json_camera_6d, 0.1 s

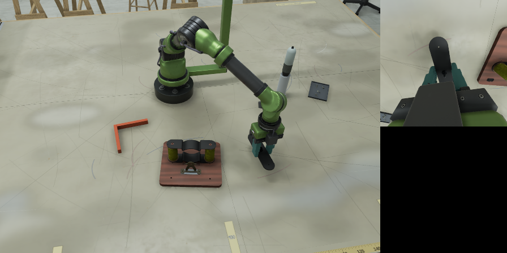R 244 81 1071, 1 70 71, -97 19 -18, 39. Camera 1652, 0 -70 -72
{"arm": {"position": [0.244, 0.081, 1.071], "rotation": [0.258, 0.689, -0.677, -0.966, 0.188, -0.176], "gripper": 0.039}}

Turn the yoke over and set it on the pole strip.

{"arm": {"position": [0.203, 0.057, 1.047], "rotation": [0.489, 0.625, -0.608, -0.872, 0.355, -0.336], "gripper": 0.029}}
